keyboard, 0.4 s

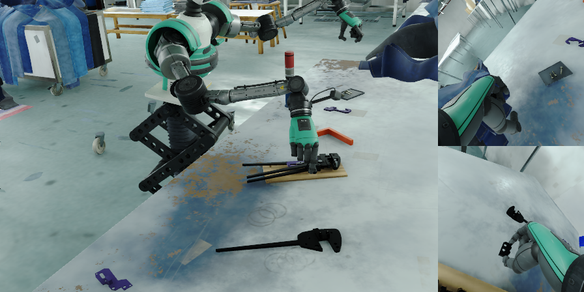R 201 631 1149, 1 100 1, -2 1 -100, 17, tips 14 24 124, 15 69 125, 7 45 63, -10 43 56, -22 41 51. L 546 538 2088, -1 100 2, -69 -2 72, 27, tips 16 -18 107, 16 -76 107, 6 -44 74, -10 -40 66, -21 -39 60. Base. Camera 720, -4 43 90, 100 9 0

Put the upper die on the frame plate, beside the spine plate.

R> x15 L> x1 B 15 79 1.7
